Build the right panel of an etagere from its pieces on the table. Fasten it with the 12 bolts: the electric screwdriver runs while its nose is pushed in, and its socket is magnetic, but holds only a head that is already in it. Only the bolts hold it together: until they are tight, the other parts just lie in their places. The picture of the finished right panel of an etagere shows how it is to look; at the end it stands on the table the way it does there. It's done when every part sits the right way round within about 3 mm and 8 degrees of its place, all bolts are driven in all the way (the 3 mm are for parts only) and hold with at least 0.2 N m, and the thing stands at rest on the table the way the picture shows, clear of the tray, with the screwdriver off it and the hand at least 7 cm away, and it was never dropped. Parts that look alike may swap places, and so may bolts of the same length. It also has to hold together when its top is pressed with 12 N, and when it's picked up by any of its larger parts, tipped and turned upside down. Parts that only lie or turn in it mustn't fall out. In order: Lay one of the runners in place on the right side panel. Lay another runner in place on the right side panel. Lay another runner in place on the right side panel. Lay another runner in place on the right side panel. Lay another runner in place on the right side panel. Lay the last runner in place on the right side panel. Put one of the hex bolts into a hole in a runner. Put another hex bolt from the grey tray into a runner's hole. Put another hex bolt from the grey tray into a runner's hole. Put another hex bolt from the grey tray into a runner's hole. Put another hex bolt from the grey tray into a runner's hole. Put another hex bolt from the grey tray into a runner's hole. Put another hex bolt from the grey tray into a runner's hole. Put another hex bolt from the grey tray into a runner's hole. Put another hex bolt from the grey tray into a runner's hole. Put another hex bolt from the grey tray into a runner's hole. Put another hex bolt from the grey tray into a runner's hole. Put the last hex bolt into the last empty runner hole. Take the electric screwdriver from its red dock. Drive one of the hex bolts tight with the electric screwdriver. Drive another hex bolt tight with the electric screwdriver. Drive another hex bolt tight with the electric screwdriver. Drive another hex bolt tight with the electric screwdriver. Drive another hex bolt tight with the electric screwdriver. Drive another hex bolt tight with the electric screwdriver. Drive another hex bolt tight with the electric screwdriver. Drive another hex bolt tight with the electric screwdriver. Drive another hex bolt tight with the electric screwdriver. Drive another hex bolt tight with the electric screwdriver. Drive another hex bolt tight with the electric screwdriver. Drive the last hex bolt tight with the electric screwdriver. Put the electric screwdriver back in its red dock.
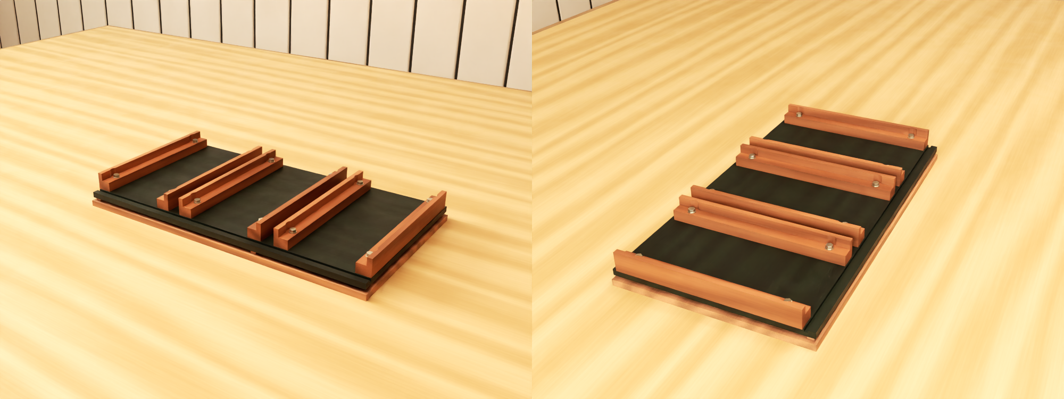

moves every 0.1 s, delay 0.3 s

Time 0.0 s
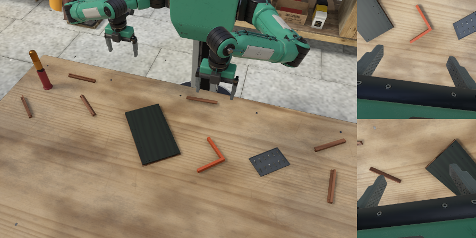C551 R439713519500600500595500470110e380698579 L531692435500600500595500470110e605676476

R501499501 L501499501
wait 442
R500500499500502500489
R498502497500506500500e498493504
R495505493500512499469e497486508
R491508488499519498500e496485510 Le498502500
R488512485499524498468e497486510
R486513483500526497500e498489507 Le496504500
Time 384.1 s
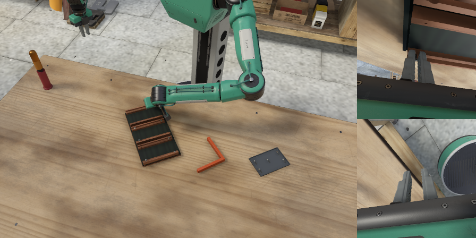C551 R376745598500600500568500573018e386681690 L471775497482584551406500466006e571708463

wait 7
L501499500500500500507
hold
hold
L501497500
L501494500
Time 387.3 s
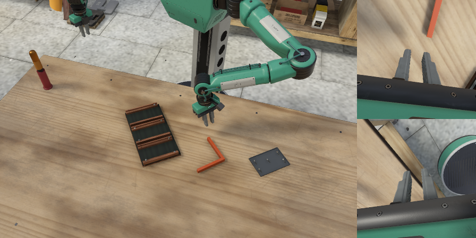C551 R376745598500600500568500573018e386682690 L536763458520597486414511451020e615684469

L546504475486498493500
L544504474486498493500
L544505474485498493500
L544505475485499494500
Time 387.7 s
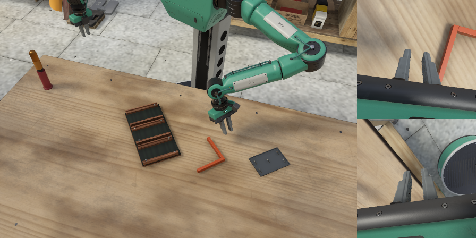C551 R376745598500600500568500573018e386681690 L556764446532589467416510446020e624680475

L544505476486499494500
L545506477486499493500
L541506478487499494500
L535507480488499495500
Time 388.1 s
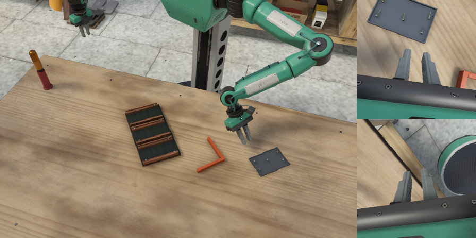C551 R376745598500600500568500573018e386681690 L575766434541576450419506442020e632679481

L525508486491499497500
L514509493495500498500
L506507497
hold
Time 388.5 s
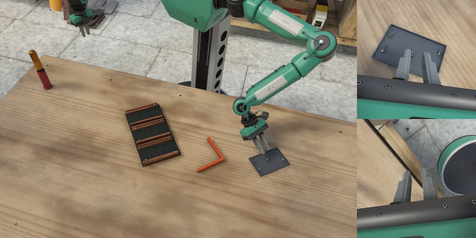C551 R376745598500600500568500573018e386681690 L593769424548561437420502440020e635678484

hold
hold
hold
hold
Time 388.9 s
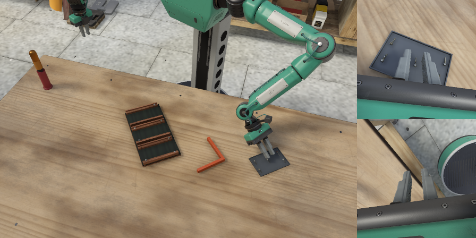C551 R376745598500600500568500573018e386681690 L596772422549558435420500440020e635679484

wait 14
L500501500499500500496
L500505500
L500510500
L499513500
L499513500
L500510500
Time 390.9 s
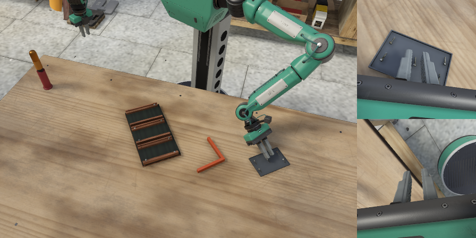C551 R376745598500600500568500573018e386681690 L596773422549557434420500440016e634680483

L500506501500500500503
hold
L500500501501500500495
L501500500501500500496
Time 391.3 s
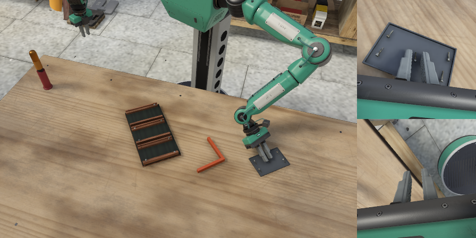C551 R376745598500600500568500573018e386681690 L596779422549557434420500440016e631682481

hold
L501500501500500500496
hold
L500500501500500500497
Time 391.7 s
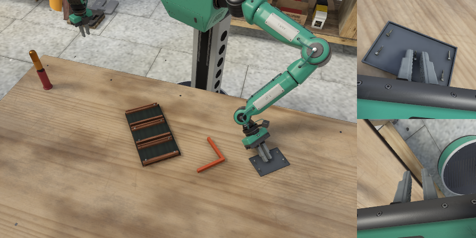C551 R376745598500600500568500573018e386681690 L596779422550557435420500440014e631683481

hold
L501500500500500500497
hold
hold
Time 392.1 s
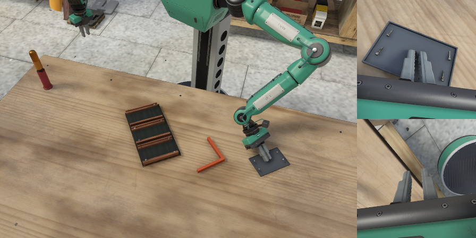C551 R376745598500600500568500573018e386681690 L596779422550557435420500440008e631683481

hold
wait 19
L501497501
L500492501
L494486502499498503500
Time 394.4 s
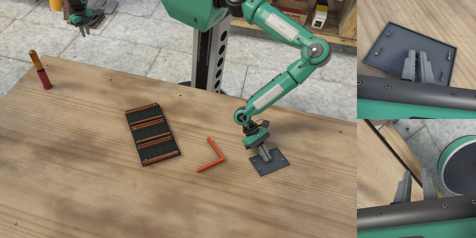C551 R376745598500600500568500573018e386681690 L596779422550557434420500440006e631683481

L486482505497496507500
L474483508495493511500
L462488513494490516500
L454491515493488519500
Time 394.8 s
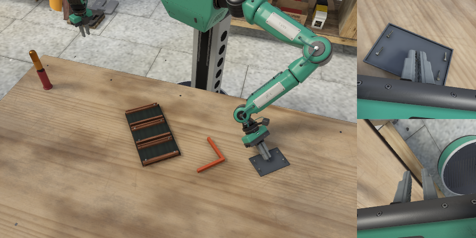C551 R376745598500600500568500573018e386681690 L594775422549558435421497438006e632682482

L452491516492486519500e480507485
L452491516492486519500
L452491517492486520500
L453493518493485520500
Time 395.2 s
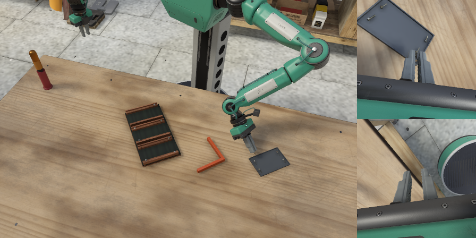C551 R376745598500600500568500573018e386681690 L577770428544563436435473428006e629683479

L451492517494485520500e472512483
L451494516494485520500
L450494516494484520500
L451496517495483520500
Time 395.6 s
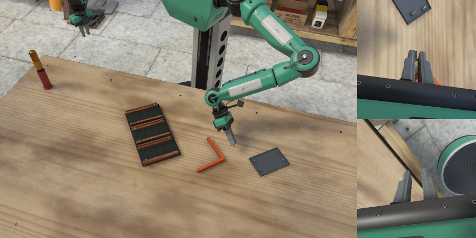C551 R376745598500600500568500573018e386680690 L556767435539569438464450421006e620687473

L452497516495483519500
L450496515495483520500
L450496516496483519500e463516492
L450497517497483519500
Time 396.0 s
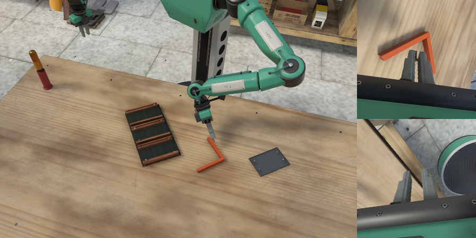C551 R376745598500600500568500573018e386682690 L534765442532574441501438422006e607694467

L450497516496483519500
L452499516497483519500
L452497516497482519500e461518500
L454498517498482518500
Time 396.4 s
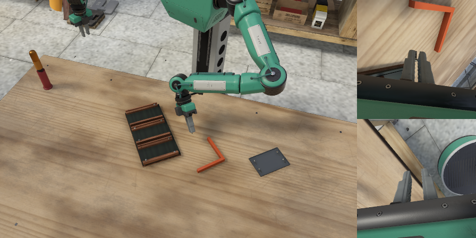C551 R376745598500600500568500573018e386681690 L512763449525579444538439431006e590701464

L454499518498482518500
L453501518499481519500
L452501517499481519500e460520509
L452502517500481518500
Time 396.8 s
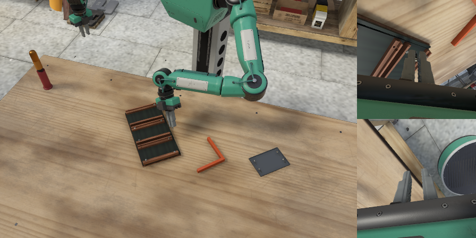C551 R376745598500600500568500573018e386681690 L493763455519582446567449446006e574710464

L452502516500481517500
L453502515500481517500
L454503515501481517500e463514517
L460505513501484515500
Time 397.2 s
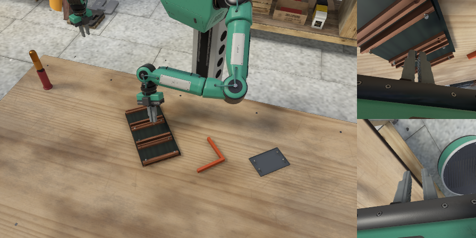C551 R376745598500600500568500573018e386681690 L472764463511586450591471470006e557719468

L471507510501488511500
L483509507500493507500
L493510503500497504500
L499508501
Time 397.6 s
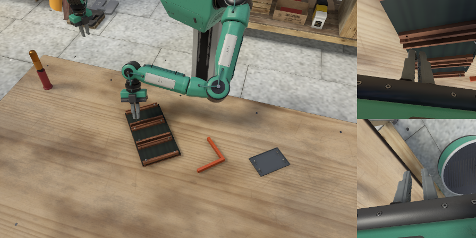C551 R376745598500600500568500573018e386681690 L451766470503588453600495499006e541726476

L501503500
hold
hold
hold
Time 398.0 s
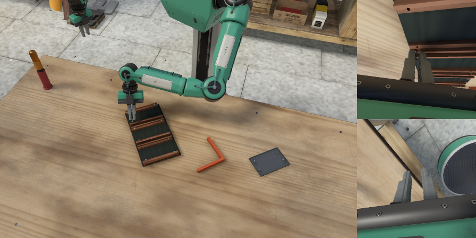C551 R376745598500600500568500573018e386681690 L447770471502589454600500504006e538729479

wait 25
L502501500
L502503500500500499500
L502503499
L501502499
L502502500
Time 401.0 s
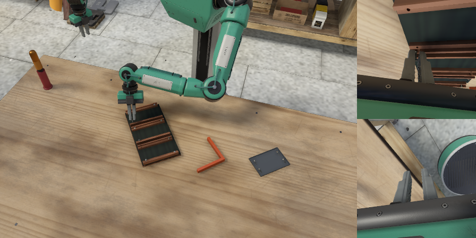C551 R376745598500600500568500573018e386681690 L447770471501589454600500503006e538729479

L502502501
L501501500
L501501500
L501501500
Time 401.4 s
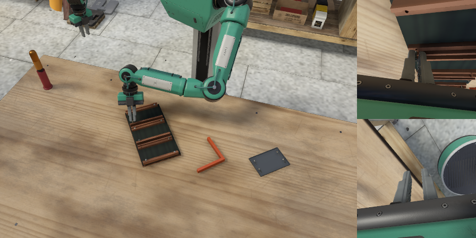C551 R376745598500600500568500573018e386681690 L447772471502589454600499503006e538730479

L501502500
L501503500
L501503501
L501502501
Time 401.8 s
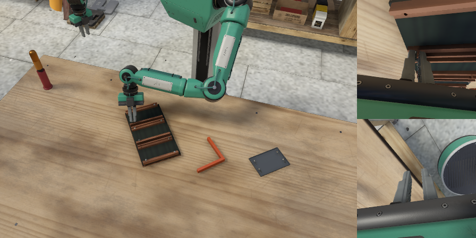C551 R376745598500600500568500573018e386681690 L447773471502589454600499503006e538730480

hold
hold
hold
hold
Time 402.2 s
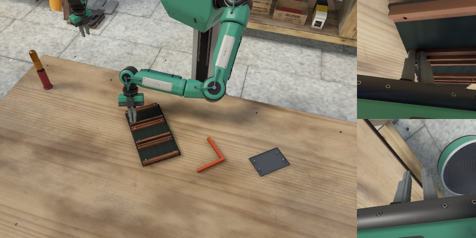C551 R376745598500600500568500573018e386681690 L447774471502589454600499503006e538731480

hold
hold
hold
hold
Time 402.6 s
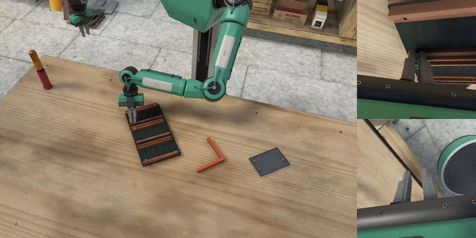C551 R376745598500600500568500573018e386681690 L447774471502589454600499503006e538731480

hold
hold
hold
hold
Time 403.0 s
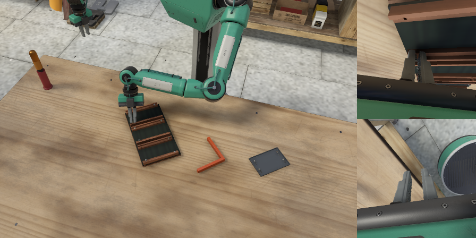C551 R376745598500600500568500573018e386681690 L447774471502589454600499503006e538731480

hold
hold
hold
hold
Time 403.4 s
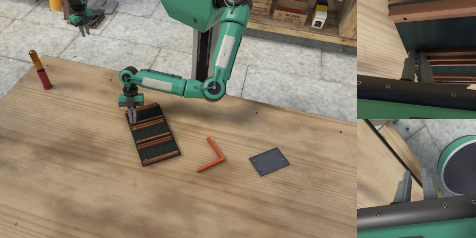C551 R376745598500600500568500573018e386681690 L447774471502589454600499503006e538731480

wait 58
L502499500500500500507
hold
hold
hold
L501498500
L501495500
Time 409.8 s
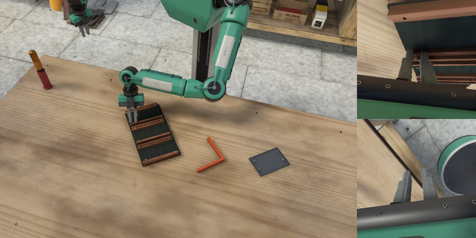C551 R376745598500600500568500573018e386681690 L447774471502589454600499503013e538731480

L502490499
L507484498500503499500e503491492
L515481495499507496505
L528483489498513492500
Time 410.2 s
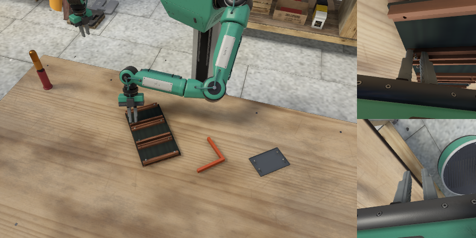C551 R376745598500600500568500573018e386681690 L448774471502589454600499503013e538730480

L537487485498518488500
L543491482498522486500
L546493480498523485500e540477481
L546494480498523484500
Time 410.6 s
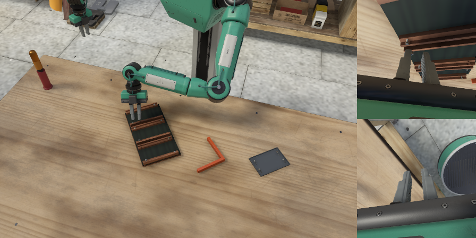C551 R376745598500600500568500573018e386681690 L454767468503588452599493492018e543726475

L545494479498523484500
L546495479499523483504
L548496478499523483500
L547498479499522483500e541475494
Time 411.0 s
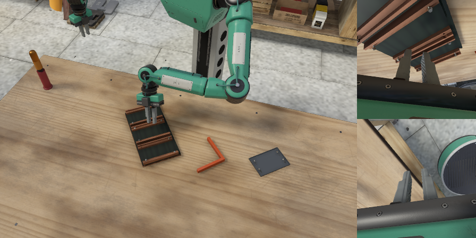C551 R376745598500600500568500573018e386681690 L470764461504585448590474464018e561717467

L545499481499522483500
L546500482499522482500
L546500482499521482500
L546501481499521482500
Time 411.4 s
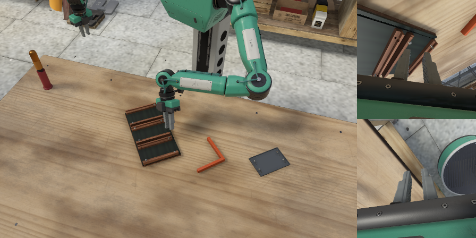C551 R376745598500600500568500573018e386681690 L492762450507582444559451435022e579707463

L545501480499522482503
L546500480499522481500e535479508
L546499481499521481496
L546499481500520480500
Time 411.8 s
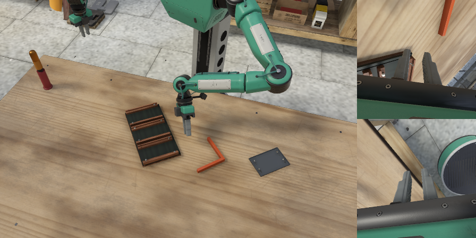C551 R376745598500600500568500573018e386681690 L509762443509580440525440424022e597698464

L546500481500520481500
L547501481500520480500
L547502481500520480500
L545503481500520480500
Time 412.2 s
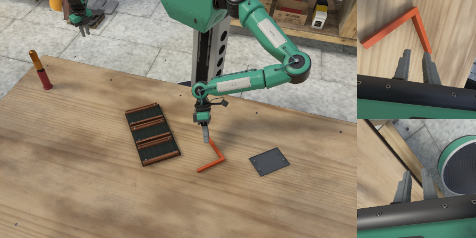C551 R376745598500600500568500573018e386681690 L529763434512576436482438423021e613689469

L546504481500519479503
L546504482500519479500
L547504482501519479496
L546505482501519479500
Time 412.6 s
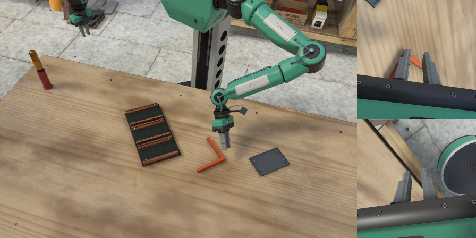C551 R376745598500600500568500573018e386681690 L552764425514572432438452437021e626683477

L544506482501518479500
L538507484501515481500
L531510487501512485500
L520511492500508491500
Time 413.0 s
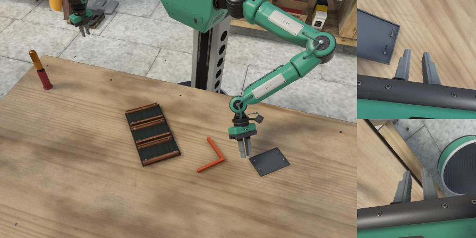C551 R376745598500600500568500573018e386681690 L572766416516568428412477459020e636679484

L509509497500504495500
L503505500
hold
hold
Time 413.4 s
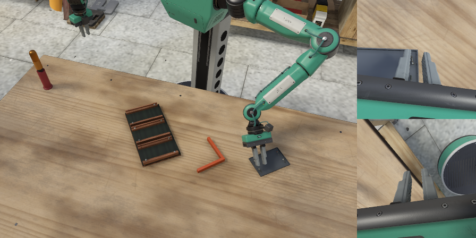C551 R376745598500600500568500573018e386682690 L585771410518565426403499476020e638677487

hold
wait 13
L500500500500500500496
L500503500
L500507500499501500497
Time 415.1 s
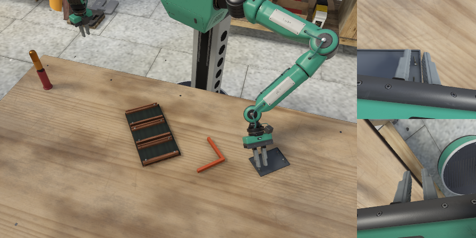C551 R376745598500600500568500573018e386682690 L586772410518565426403500477020e638678487

L500511500
L500511500e492502493
L499508501
L500504501500500500496
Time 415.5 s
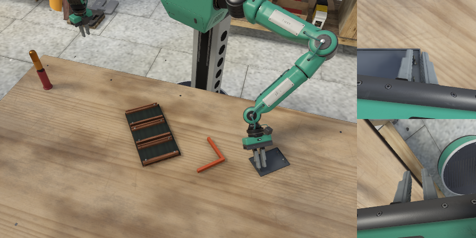C551 R376745598500600500568500573018e386682690 L585774410518564425403500477014e637678486

L502502502
L503500502
L503499503
L503500502
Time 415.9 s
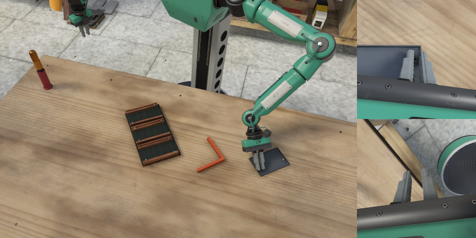C551 R376745598500600500568500573018e386680690 L585778409518564425403500478010e635679484

L502501501
L501501501
L500502501
hold
